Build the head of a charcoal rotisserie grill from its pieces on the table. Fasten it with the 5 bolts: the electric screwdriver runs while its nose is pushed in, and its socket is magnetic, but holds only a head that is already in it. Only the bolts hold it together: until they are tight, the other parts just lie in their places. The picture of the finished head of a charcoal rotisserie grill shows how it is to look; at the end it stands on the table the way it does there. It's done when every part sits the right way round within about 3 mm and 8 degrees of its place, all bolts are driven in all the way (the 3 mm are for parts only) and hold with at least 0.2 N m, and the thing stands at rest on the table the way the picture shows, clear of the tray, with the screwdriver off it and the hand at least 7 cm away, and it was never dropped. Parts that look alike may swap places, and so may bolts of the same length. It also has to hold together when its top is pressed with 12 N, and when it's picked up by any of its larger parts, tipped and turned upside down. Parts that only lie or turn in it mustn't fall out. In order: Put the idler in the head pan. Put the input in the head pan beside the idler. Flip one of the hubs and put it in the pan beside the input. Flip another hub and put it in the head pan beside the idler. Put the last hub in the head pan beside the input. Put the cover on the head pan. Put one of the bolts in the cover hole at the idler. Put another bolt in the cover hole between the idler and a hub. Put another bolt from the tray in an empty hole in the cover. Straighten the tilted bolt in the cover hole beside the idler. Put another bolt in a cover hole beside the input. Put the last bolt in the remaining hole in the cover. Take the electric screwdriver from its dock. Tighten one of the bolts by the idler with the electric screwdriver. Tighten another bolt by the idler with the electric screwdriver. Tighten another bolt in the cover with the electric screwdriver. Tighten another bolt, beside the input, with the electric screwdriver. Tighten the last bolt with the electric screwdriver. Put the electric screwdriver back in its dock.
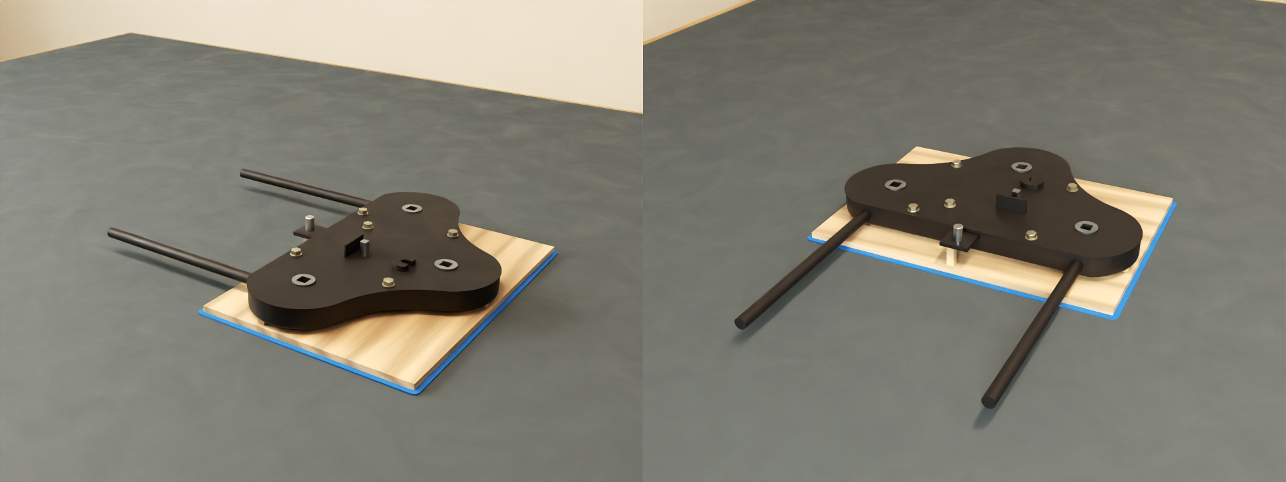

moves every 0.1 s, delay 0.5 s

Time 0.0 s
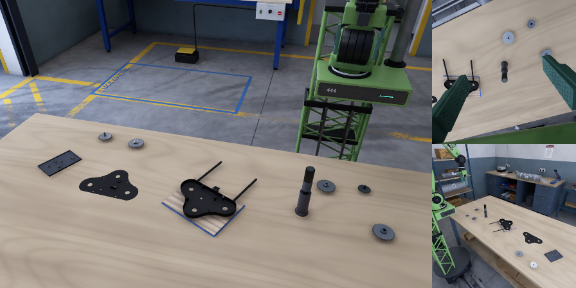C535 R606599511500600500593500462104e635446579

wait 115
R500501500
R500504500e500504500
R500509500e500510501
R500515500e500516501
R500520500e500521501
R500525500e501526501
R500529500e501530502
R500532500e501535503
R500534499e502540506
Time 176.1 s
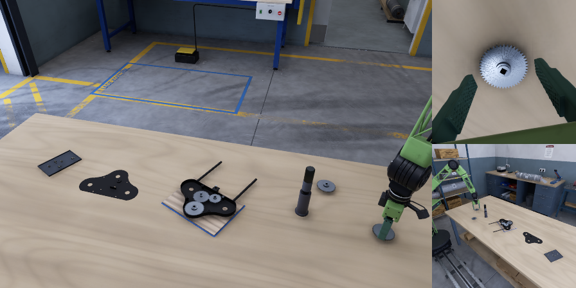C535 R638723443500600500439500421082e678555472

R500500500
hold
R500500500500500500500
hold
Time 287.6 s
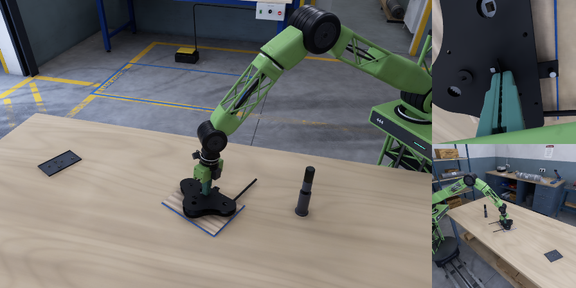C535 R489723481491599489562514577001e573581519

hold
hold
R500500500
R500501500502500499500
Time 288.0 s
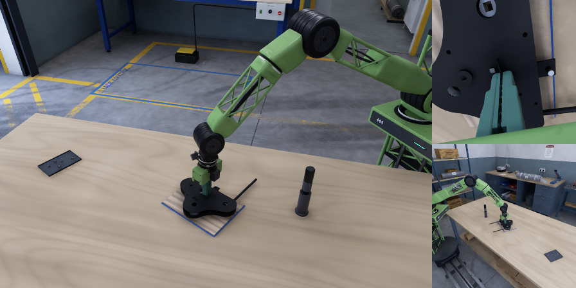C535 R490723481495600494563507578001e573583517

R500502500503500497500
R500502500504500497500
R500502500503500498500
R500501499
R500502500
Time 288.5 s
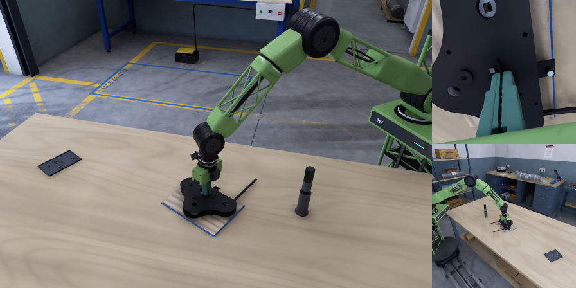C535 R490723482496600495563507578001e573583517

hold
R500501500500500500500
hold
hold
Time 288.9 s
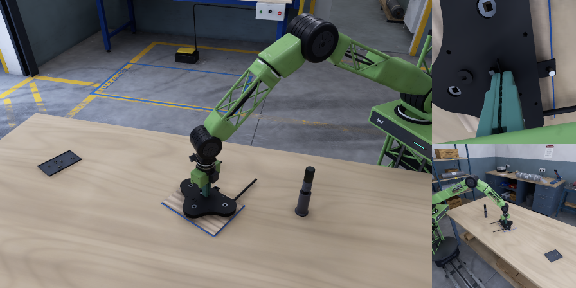C535 R490724481499600500563501578001e572586515

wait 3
R501501499
hold
R502500500500500499500
hold
R501500501
R500500501500501500500
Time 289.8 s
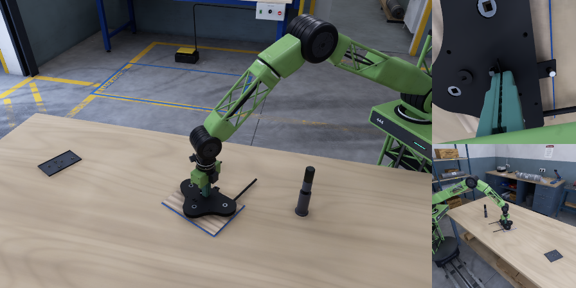C535 R490725481500600500563501578001e572587515

R500500501501501500500
R499501501
R499501501500500501500
R499501500500499501500
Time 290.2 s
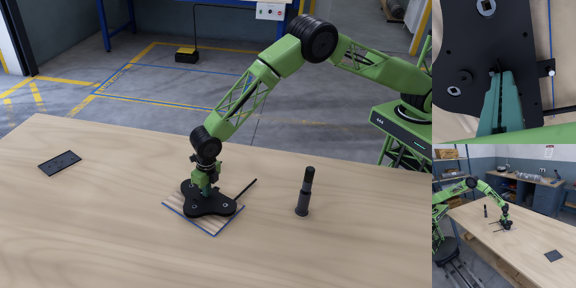C535 R490725481500600500563500578001e572587515

R499501499500499501500
hold
R500501499499500500500
hold
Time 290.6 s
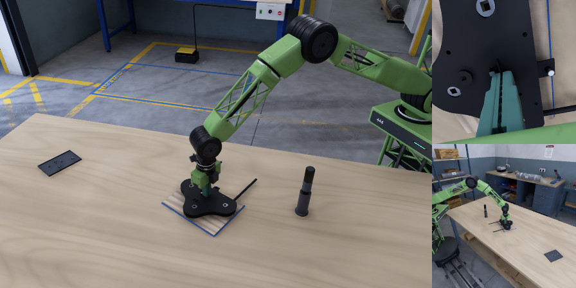C535 R490725482500600500563500577001e572587515

R501500499499501499500
hold
R502500500
R502500500500500499500
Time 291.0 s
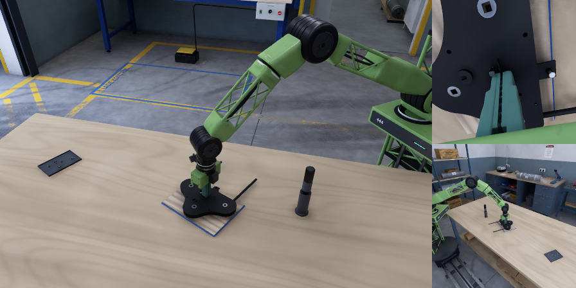C535 R490725482499600500563500578001e572587515

hold
R501500500501499499500
R501500501
R500500501500499500500
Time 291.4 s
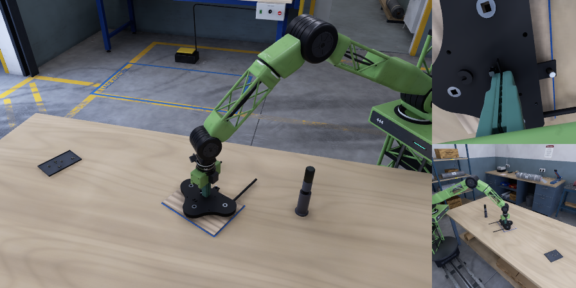C535 R490725482500600499563501577001e571587515

R500500500500500501500
hold
hold
R501501500499500500500
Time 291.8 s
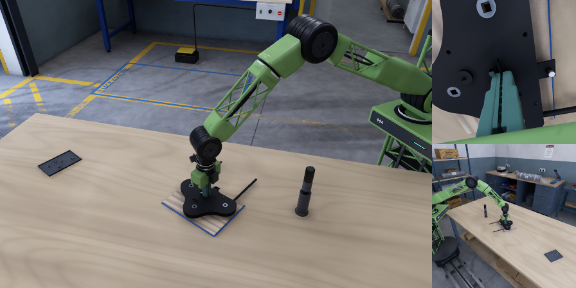C535 R490725482500600500563500578001e571587515

hold
hold
hold
hold
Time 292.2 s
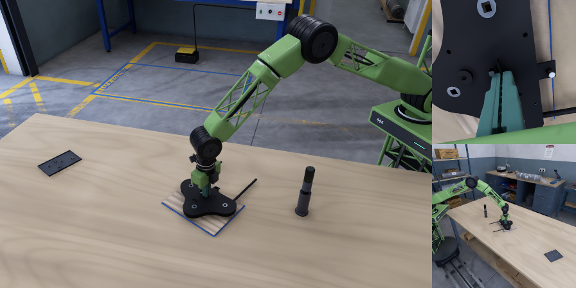C535 R490725482500600500563500578001e572587515

hold
R501501500501500499514
R501501500501500499503
R500500500500500500500
R500499500
R500493500500500500532
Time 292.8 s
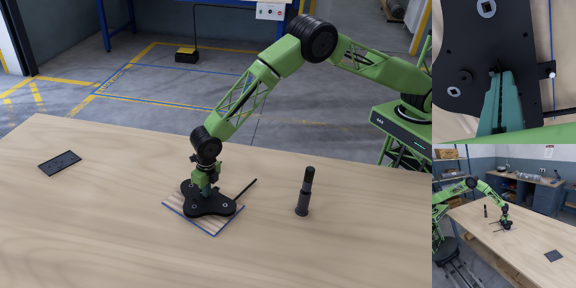C535 R490725482499600499563501578001e572587515

R500485500
R500478500
R500473500
R499473500
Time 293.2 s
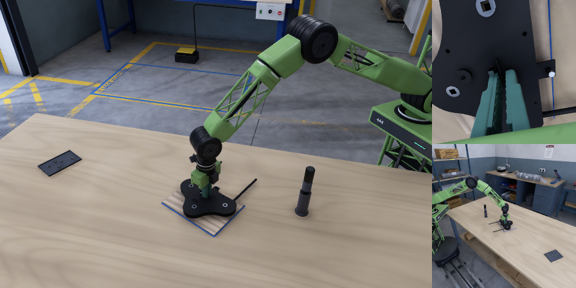C535 R490725482500600500563500578008e571587515

R499480500
R500488500
R500495500
hold
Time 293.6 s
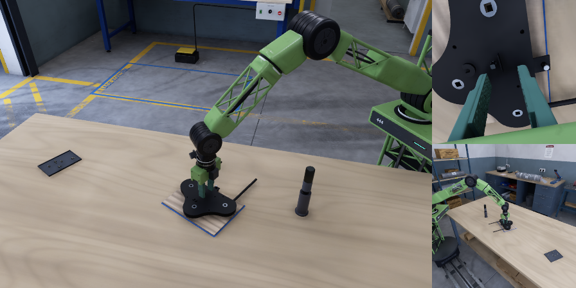C535 R490719482500600500563500578041e573583516

R500500500
hold
hold
hold
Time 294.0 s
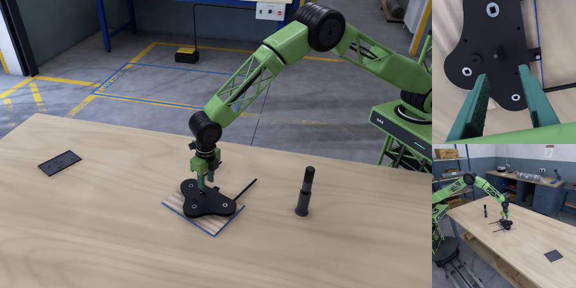C535 R490710482500600500563500578040e576578517

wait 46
B501498500
B506495500
B512491500
B518485500
B523480500
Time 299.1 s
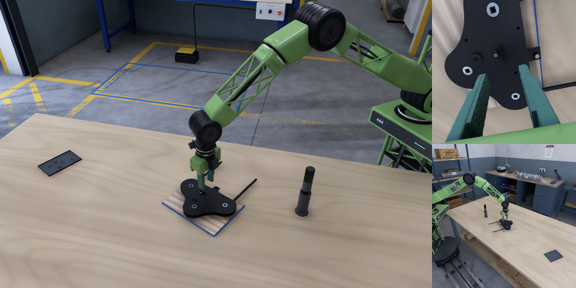C535 R490710482500600500563500578040e576578517

B528476500
B533472500
B538468499
B542465499
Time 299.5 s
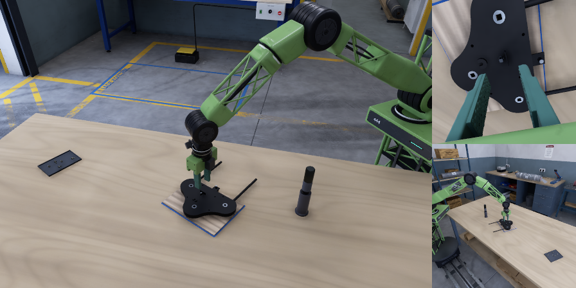C535 R486710483500600500563500578040e573578518

B545463500
B548460500
B550458500
B553457500
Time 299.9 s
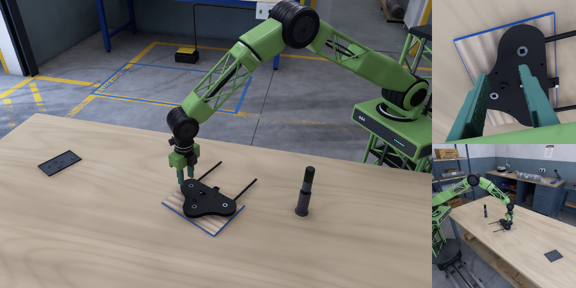C535 R466710489500600500563500578040e552578524

B554455500
B554454499
B554455499
B553457500
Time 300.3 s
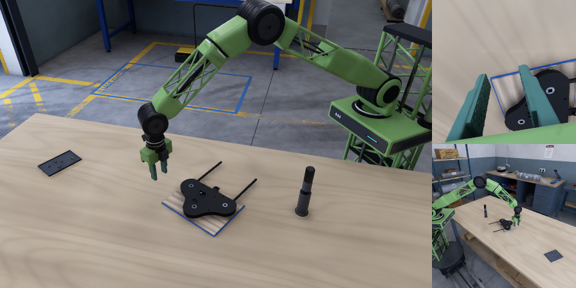C535 R443710495500600500563500578040e533578529

B551458500
B549459499
B547461499
B544463500
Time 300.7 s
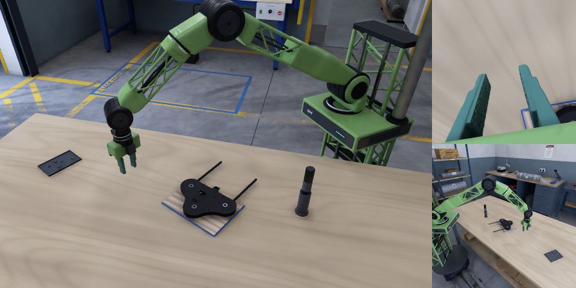C535 R409710505500600500563500578040e495578540

B540467500
B536471500
B531474500
B526478500
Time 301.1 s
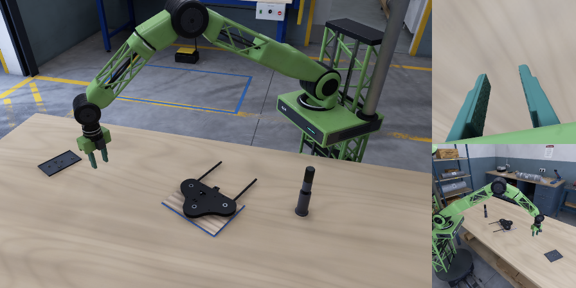C535 R381710512500600500563500578040e468578547

B520483500
B515488500
B509493500
B503496500
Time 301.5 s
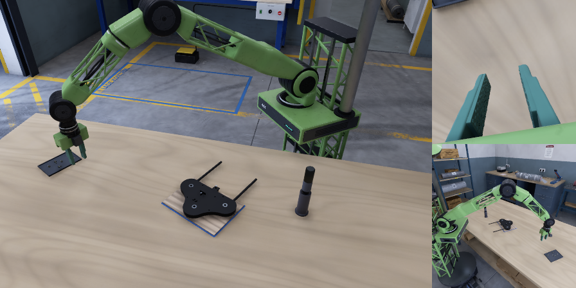C535 R363710517500600500563500578040e451578552

hold
hold
R500501500
hold
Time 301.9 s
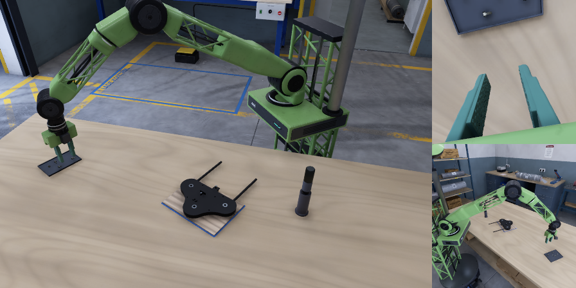C535 R352710520500600500563500578040e438578555

hold
hold
hold
hold
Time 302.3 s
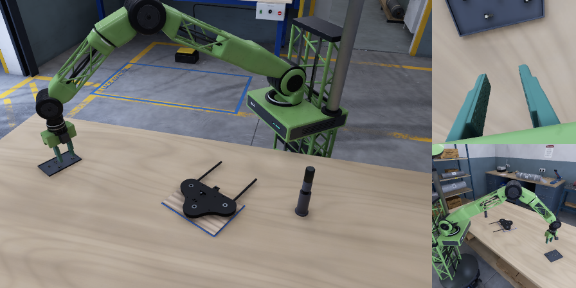C535 R352710521500600500563500578040e438578555

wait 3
R500500501500502500520
R499500501500505500500
R498499502500510500500
R496498503500517500500
R495497505500523500500
R494498506500529500500
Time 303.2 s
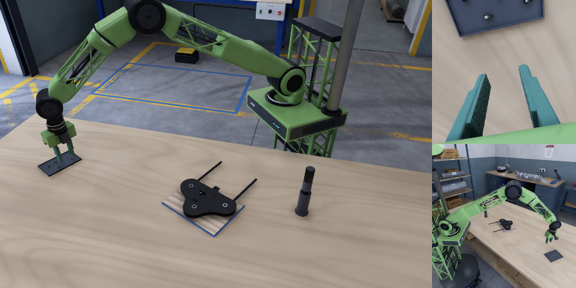C535 R352710521500600500564500577040e438578556

R493497506500534500500
R493497506500536500500
R493497506500535500500
R493497506500535500500
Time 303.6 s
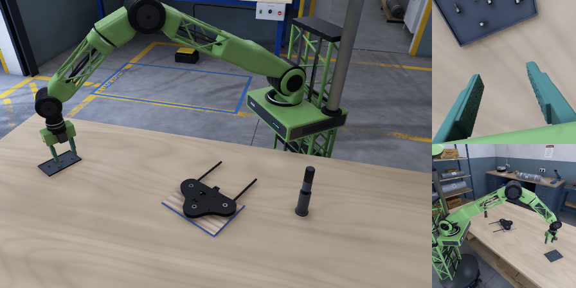C535 R351709522500600500578500563060e438578556

R493496506500535500500
R494496506500535500500
R494497506500534500500
R493497506500535500500
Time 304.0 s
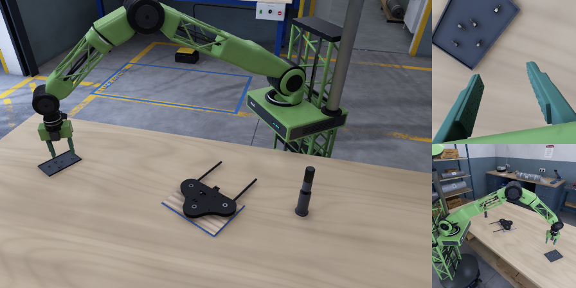C535 R347708525500600500599500516060e437579558

R493497507500535500500
R493496507500535500500
R493496506500535500500
R493497505500535500500
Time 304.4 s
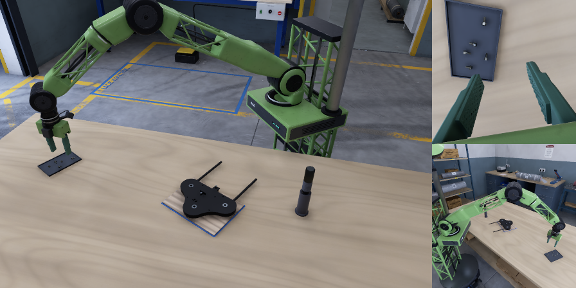C535 R344706528500600500593500463060e436579560

R493498506500534500500
R493497506500535500500
R493496506500535500500
R493497507500535500500
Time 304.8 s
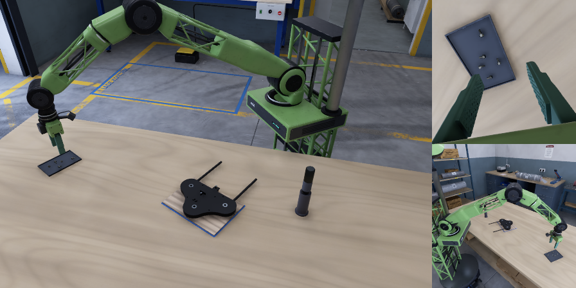C535 R341705531500600499555499417060e434580563

R493497507500535500500
R493497506500535500500
R493497505500533500500
R494498505500528500500
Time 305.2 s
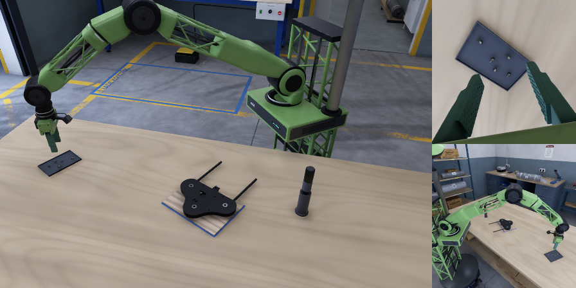C535 R338703534500600499511499401060e433581564

R496498503500521500500
R498498502500514500500
R499500502500508500500
R499500501
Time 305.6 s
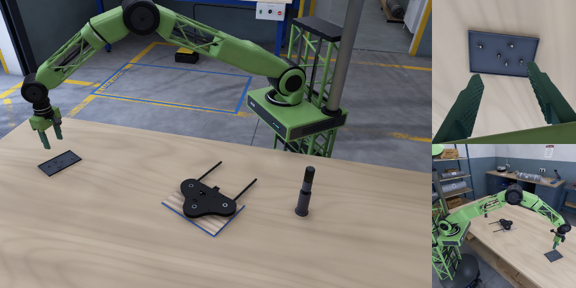C535 R335702537500600499454499411060e432582566

hold
hold
hold
hold
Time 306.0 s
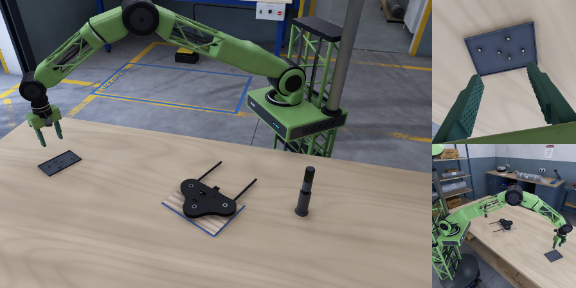C535 R334701538500600499435499424060e431583567

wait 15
R500502500500500500467
R501505500
R502510500501500501500
R503518501
R503526501501501502500
R504533502502501502500
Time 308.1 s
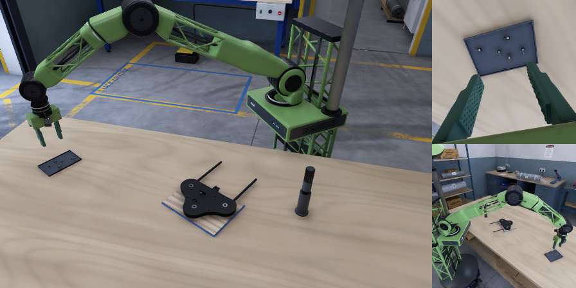C535 R334701538500600499434499425060e431583567

R505534502503500503500
R505532501503500503500
R504526501502501503500
R502517501
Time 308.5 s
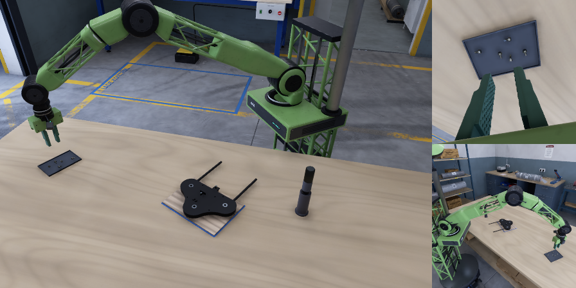C535 R335708539499600500434499425027e430585566

R500509501501500501500
R500503500
hold
hold
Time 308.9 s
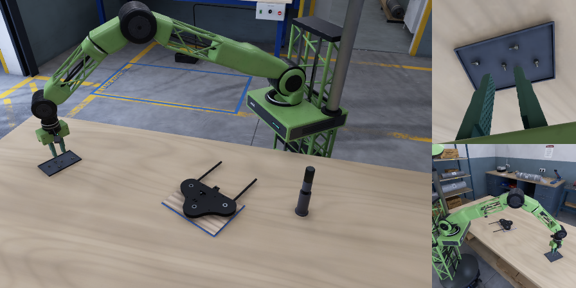C535 R337720539495600504433499426027e429589564

hold
hold
hold
hold
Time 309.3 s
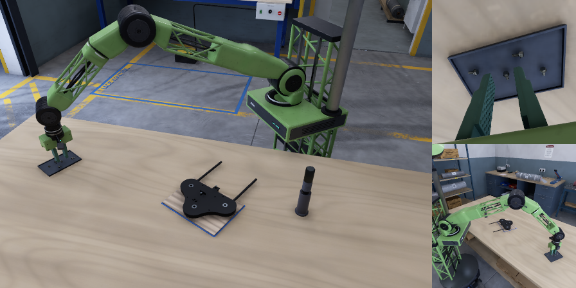C535 R337725539493600505433499426027e428592563

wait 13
R500501500500500500486
R500504499500501500500
R500508499500502500500
R500511499500502500500
R499510500500502500500
R499508500
R500505500
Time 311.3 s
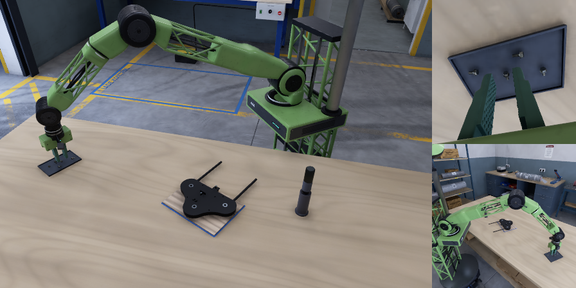C535 R337726539493600505433499426017e428592563

R500503500
R500503500
hold
R500503500500501500487
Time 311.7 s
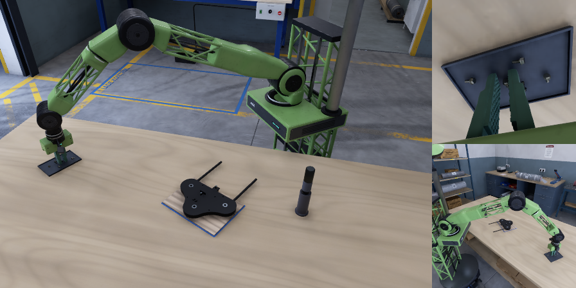C535 R337730539494600505430499428013e427595562

hold
hold
hold
hold
hold
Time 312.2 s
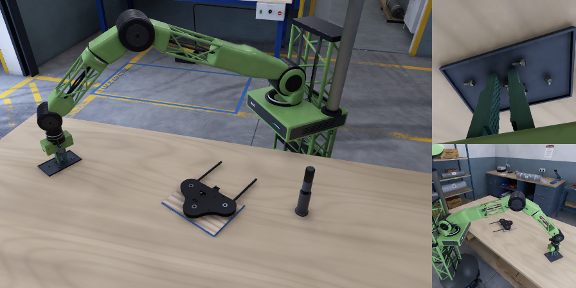C535 R337731539494600505430500429012e427595562

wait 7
R500500500
R500497500
R500490500
R500481499
R500476500
R500476500
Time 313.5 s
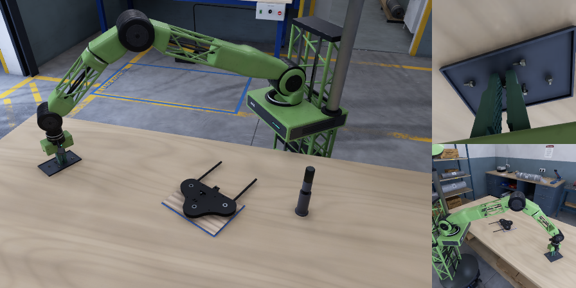C535 R337731539494600505430500429008e427596562

R500481500
R500486500
R500492500
hold
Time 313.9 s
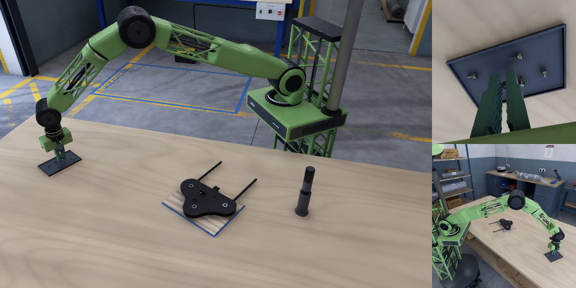C535 R337724539493600505430499429008e429591563

hold
hold
hold
hold
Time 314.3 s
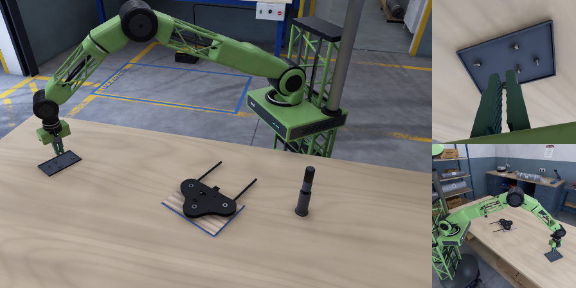C535 R337717539494600505430499429008e430587563

B499502500
B493506500
B483514500
B473523500
B463530500
B457535500
B455538500
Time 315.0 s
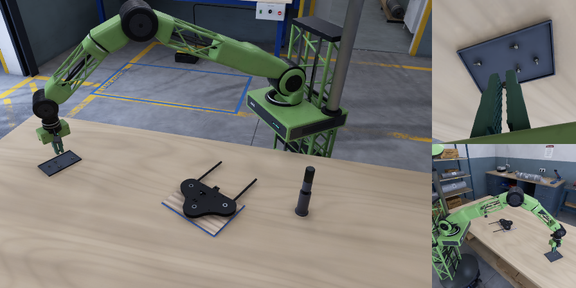C535 R337717539494600505430499429008e431587563

B454538500
B456536500
B460533500
B467527500
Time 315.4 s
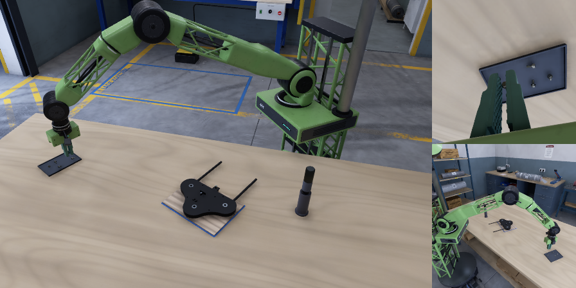C535 R351717535494600505430500429008e444587559

B476520500
B487512500
R499501500
hold
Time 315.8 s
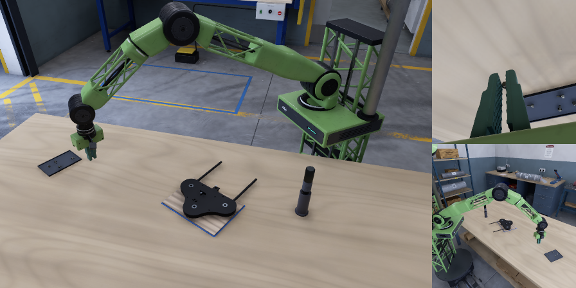C535 R376717528494600505430499429008e470587553

hold
hold
hold
hold
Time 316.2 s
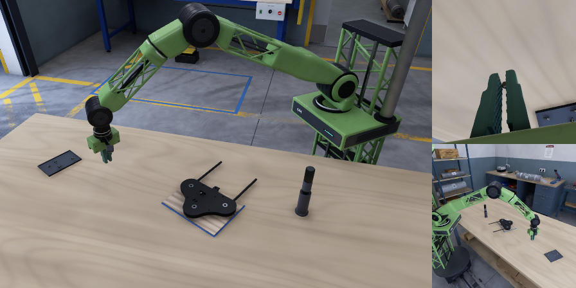C535 R391717524493600505430499429008e484587548

hold
hold
hold
hold
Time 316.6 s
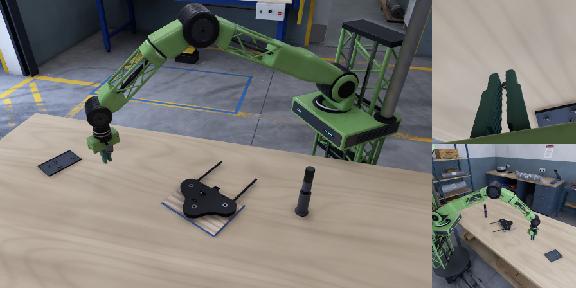C535 R390717524494600505430499429008e483587549

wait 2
R504500499
R509500497499500499500
R519499492498500498500
R528499488498500497500
R538498484497500496500
R546500482495500495500
